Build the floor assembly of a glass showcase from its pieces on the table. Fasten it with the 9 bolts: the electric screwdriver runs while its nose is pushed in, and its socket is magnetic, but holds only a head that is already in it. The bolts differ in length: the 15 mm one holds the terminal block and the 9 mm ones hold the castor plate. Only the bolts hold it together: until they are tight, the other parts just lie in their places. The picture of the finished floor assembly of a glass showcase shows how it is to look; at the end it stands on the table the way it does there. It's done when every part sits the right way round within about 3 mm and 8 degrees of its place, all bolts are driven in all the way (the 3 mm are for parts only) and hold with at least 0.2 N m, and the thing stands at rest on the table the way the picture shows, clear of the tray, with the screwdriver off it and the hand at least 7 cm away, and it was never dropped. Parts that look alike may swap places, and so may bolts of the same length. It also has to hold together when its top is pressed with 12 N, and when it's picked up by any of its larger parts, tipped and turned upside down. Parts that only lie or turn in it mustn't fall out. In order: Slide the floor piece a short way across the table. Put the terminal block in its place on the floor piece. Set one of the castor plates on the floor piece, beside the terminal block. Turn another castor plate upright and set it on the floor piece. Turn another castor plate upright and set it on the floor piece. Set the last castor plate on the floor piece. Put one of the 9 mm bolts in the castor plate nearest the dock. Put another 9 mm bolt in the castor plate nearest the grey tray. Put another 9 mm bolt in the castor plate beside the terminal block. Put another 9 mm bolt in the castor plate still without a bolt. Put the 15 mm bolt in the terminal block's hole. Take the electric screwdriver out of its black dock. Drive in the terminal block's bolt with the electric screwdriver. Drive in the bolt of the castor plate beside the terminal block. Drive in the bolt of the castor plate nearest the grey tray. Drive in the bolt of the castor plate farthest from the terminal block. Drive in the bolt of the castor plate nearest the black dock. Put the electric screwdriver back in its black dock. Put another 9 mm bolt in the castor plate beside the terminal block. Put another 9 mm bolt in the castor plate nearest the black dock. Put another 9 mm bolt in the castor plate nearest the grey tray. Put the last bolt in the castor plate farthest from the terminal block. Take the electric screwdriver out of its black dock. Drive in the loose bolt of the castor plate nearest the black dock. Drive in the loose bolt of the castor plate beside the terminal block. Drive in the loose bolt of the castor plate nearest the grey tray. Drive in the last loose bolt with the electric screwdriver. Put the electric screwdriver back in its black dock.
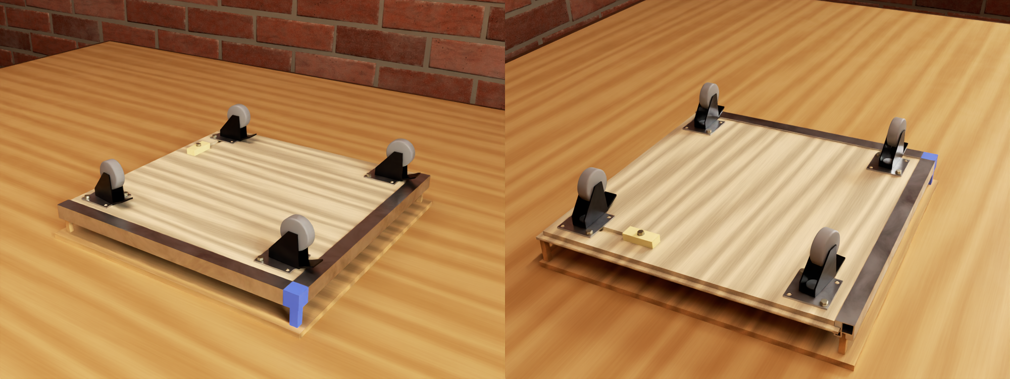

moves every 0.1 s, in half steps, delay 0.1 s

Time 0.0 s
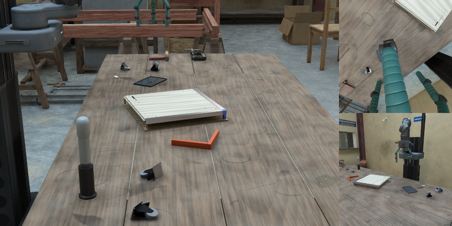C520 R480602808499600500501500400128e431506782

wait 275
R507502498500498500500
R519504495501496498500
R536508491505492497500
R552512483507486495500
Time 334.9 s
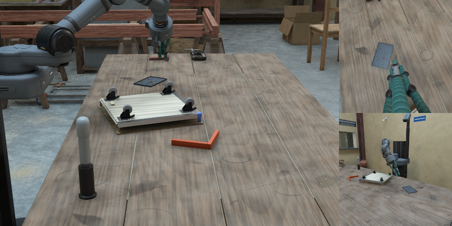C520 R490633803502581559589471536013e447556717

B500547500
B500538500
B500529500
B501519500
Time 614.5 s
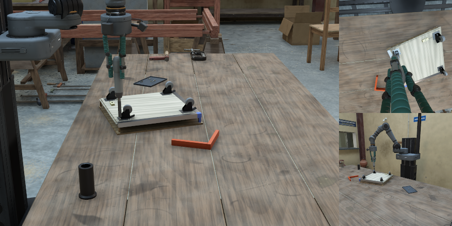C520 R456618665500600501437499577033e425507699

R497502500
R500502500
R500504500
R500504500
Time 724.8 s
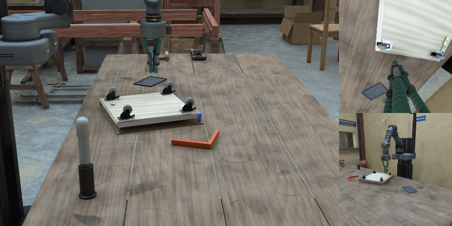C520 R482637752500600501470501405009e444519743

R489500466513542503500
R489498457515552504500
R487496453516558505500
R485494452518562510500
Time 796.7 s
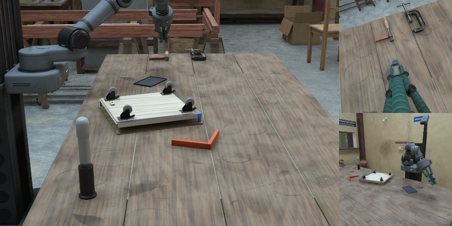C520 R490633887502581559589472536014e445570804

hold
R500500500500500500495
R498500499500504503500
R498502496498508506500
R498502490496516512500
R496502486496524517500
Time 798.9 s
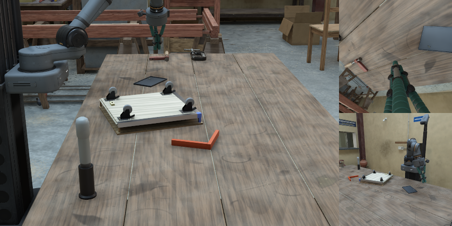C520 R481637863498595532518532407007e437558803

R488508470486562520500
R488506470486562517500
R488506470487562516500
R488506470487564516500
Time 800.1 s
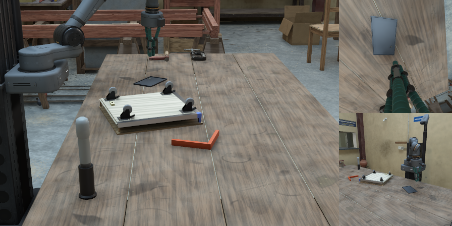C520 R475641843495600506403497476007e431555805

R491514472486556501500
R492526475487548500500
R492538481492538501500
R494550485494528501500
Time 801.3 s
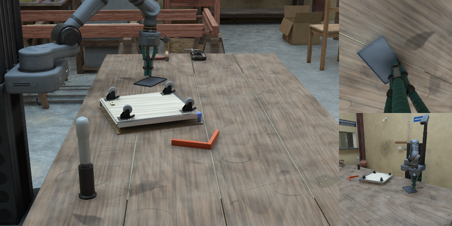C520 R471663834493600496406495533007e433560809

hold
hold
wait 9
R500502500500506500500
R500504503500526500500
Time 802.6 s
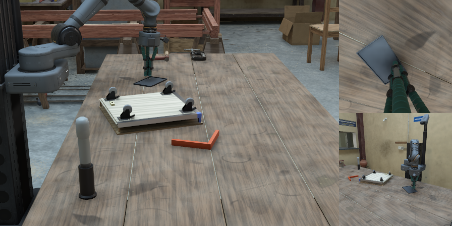C520 R471663834493600496406495533007e433560809

R501508508500544500500
R499508507500538500500
R500506503
R500504500
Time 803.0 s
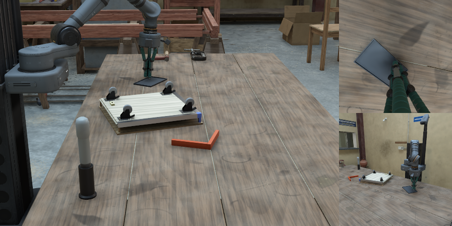C520 R471665835492600497417495555007e433561810

R500504500
R500506500
R500506500
R500504500
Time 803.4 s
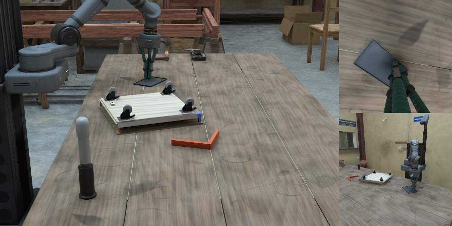C520 R471666835492600497417495556007e434562810

R500504500
R500500500
hold
hold
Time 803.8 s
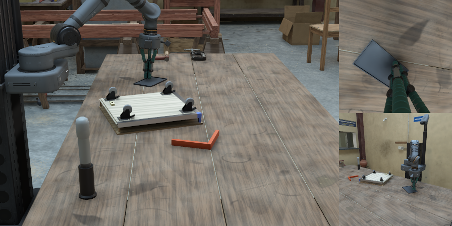C520 R471666835493600497417495556007e434562810

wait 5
R500502500
hold
R503502500
R507502498
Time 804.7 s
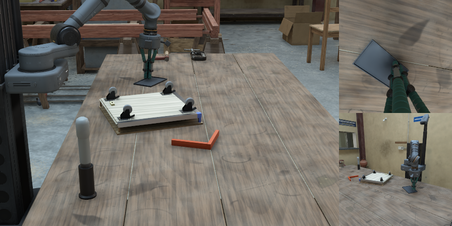C520 R471666835493600497417495556007e434562810

R511502496
R510502498
R507502498
hold
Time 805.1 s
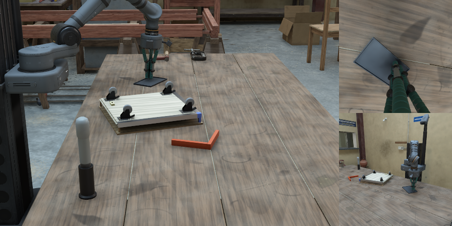C520 R473666834492600497417495556007e435562810

hold
hold
hold
hold
R500500500
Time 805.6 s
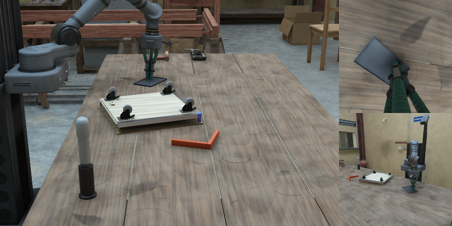C520 R473666834492600497417495556007e435563810

R500498500
R498494499501502496500
R498490499504502493508
R498492499505500491500
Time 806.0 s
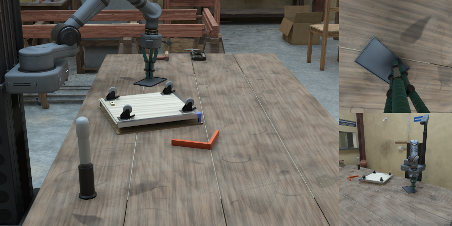C520 R473666834494600498417496556007e434561809

R498496499504500493500
R497498500501500496500
hold
hold
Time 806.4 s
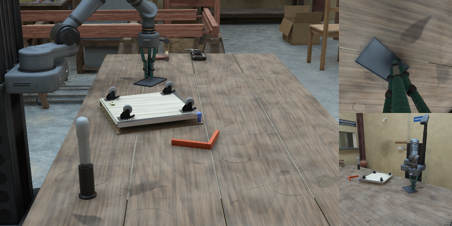C520 R473664834499600500417499556015e431558808

hold
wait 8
R498502499
R497504500
R497506500
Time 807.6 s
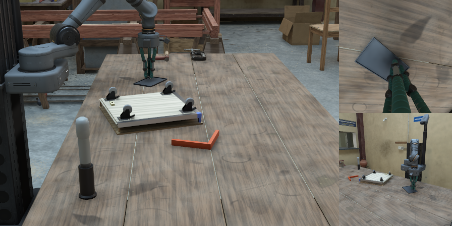C520 R473665834499600500417499556015e431558808

R497508500
R500508500
R500506500
R500506500
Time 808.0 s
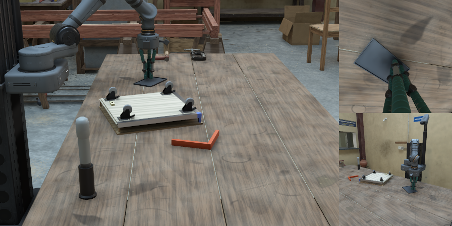C520 R472666834499600500417499556015e431559809

R499506502
R499506502
R500506500
R500506500
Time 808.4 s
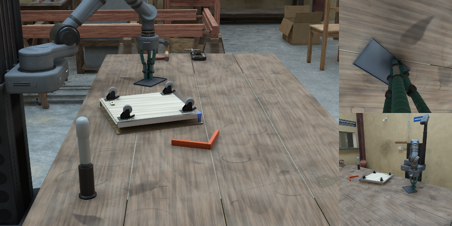C520 R472667834499600500417499556015e431559809

R500500500
hold
hold
hold
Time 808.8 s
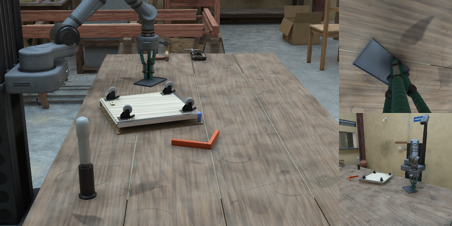C520 R472667834499600500417499556015e431559809

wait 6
R500500500500500500496
hold
R500500500500500500493
hold
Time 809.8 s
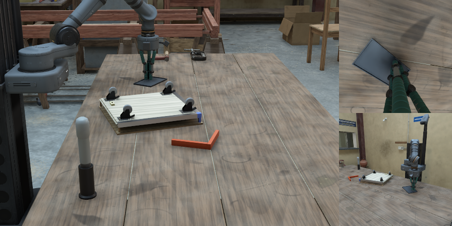C520 R472667834499600500417499556010e431559809

hold
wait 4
R500498500
R501494498
R501488498
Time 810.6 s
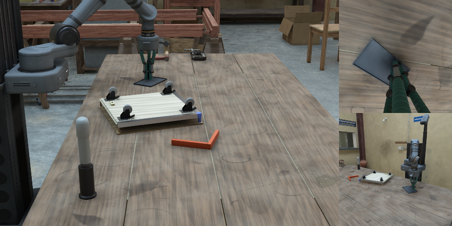C520 R472667834499600500417499556009e431559809

R498482499
R500472500
R500462500
R502450501
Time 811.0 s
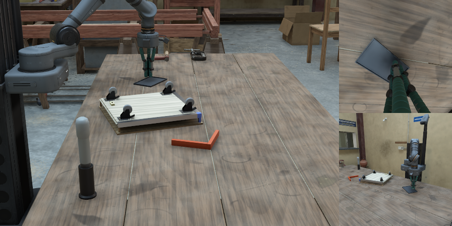C520 R472663834499600500417499556009e430557808

R502438501
R502430501
R503426500
R500432500
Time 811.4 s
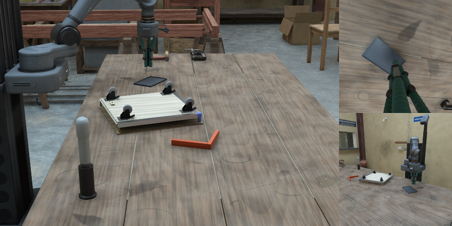C520 R472650834500600500417499556009e426553805

R497442500
R498464499
hold
hold
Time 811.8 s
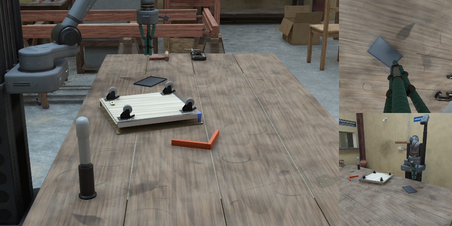C520 R472638834500600501417499556009e424550803

hold
hold
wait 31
R500498500
R500492500
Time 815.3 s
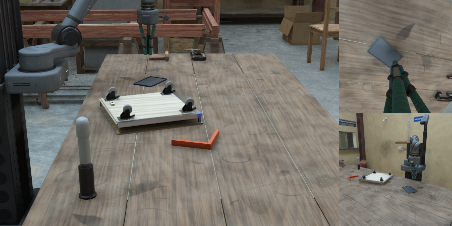C520 R472637834499600500417499556009e424550803

R502486501
R502480501
R500476500
R498474499
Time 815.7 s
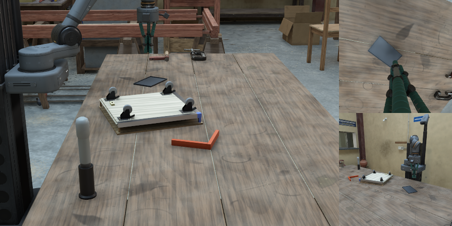C520 R472634834499600500417499556009e424550803

R498474499
R500478500
R500484500
R499490502
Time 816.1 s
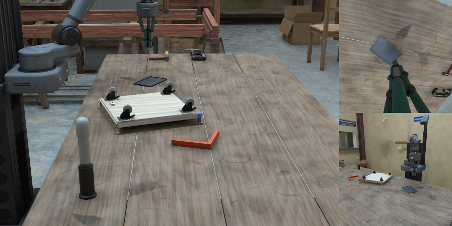C520 R472629834499600500417499556009e423549802

hold
hold
hold
hold
B500498500
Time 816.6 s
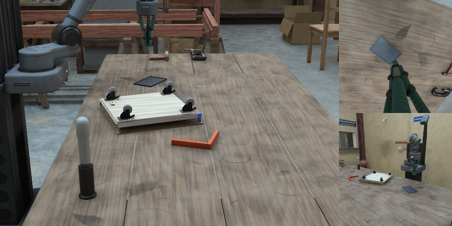C520 R472628834499600500417499556009e423549802

B500493500
R501500498 B500486500
B500479499
B500472499
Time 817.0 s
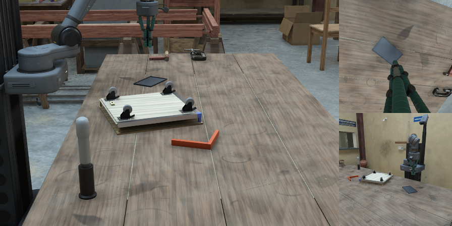C520 R472628830499600500417499556009e423549799

B501465499
B501459500
B500453499
B501448499
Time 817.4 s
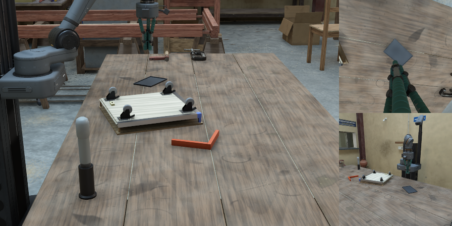C520 R473628814499600500417499556009e424549784

B501444499
B501440499
B501436499
B501433499
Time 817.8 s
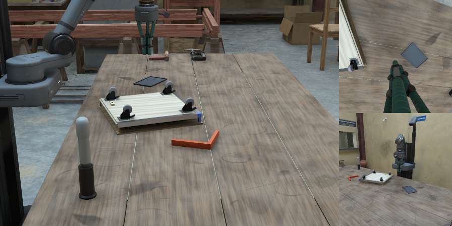C520 R473628791499600500417499556009e424549759

B502431498
B501430498
B501430499
B502430499
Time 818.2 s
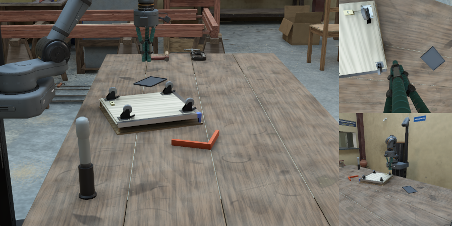C520 R474628756499600500418499557009e425549728

B502431498
B501432498
B501435499
B502438499
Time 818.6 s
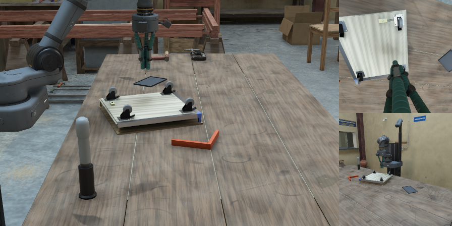C520 R475628725499600500418499557009e426549697

B502442499
B502447499
B501452499
B501457499
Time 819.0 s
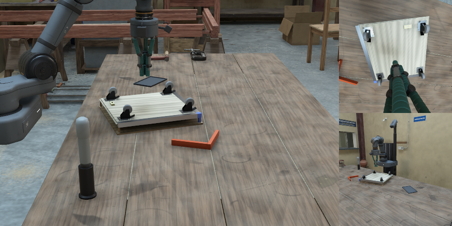C520 R476628699499600500418499557009e427549670

B502463499
B501470499
B500477500
B501484500
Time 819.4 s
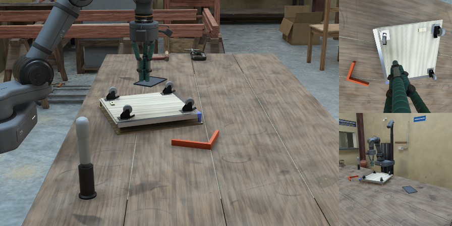C520 R477628683499600501418499558009e427549653

B501491500
hold
hold
hold
